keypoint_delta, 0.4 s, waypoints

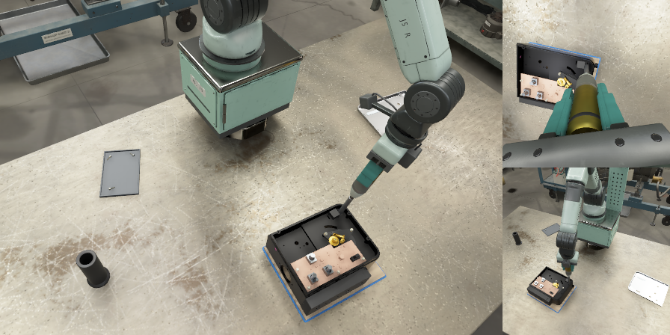R 292 605 456, -13 99 2, 64 7 77, 32. Camera 829, 6 80 60, 100 -8 0

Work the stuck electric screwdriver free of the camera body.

R501498500522503523482498474
